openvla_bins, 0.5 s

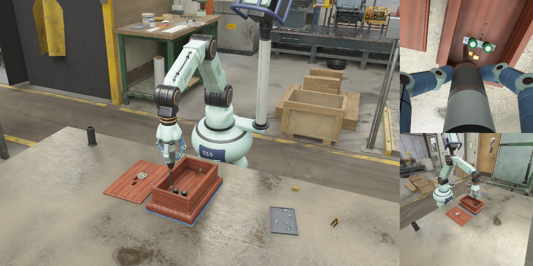R -112 94 1352, 0 89 46, 78 29 -56, 29, tips 0 -23 145, 21 13 145, -17 9 143. Base. Camera 907, 2 -89 -45

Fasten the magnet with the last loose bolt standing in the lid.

128 132 129 128 126 127 25 128 128 128 128 128 128 128 128 128 128 128 128
